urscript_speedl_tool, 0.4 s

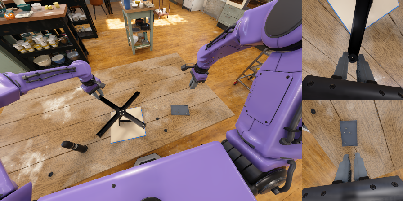R 256 470 427, 0 100 0, -10 -1 100, 13. L -334 521 390, 0 100 0, -55 0 -84, 23. Base. Camera 751, 0 83 56, 100 0 0

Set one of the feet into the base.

speedl(in_tool([0.000, 0.000, 0.000, 0.00, 0.00, 0.00]), a=5) # right
rq_move(220) # right
speedl(in_tool([0.016, 0.001, 0.010, 0.00, 0.00, 0.00]), a=5) # left
rq_move(255) # left
set_base([0.000, 0.000, 0.000])
